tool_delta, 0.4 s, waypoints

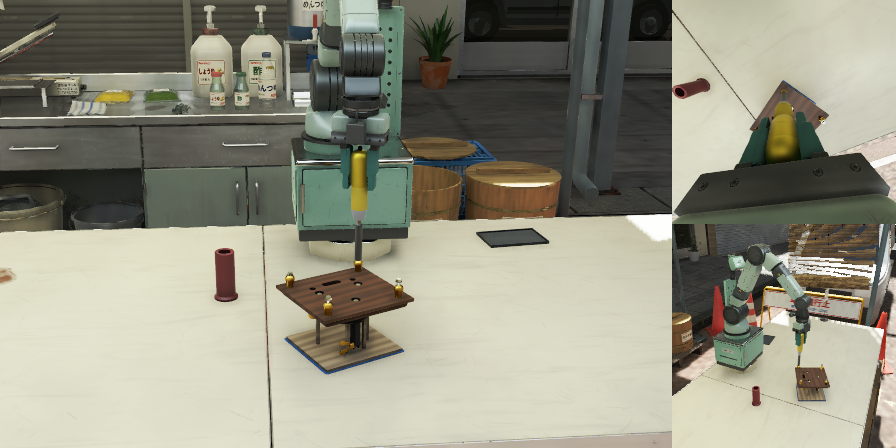R 44 427 1446, 0 100 -1, 97 0 -23, 34. Camera 707, 0 33 94, 100 -1 0

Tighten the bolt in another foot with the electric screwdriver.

R500500500500500501466
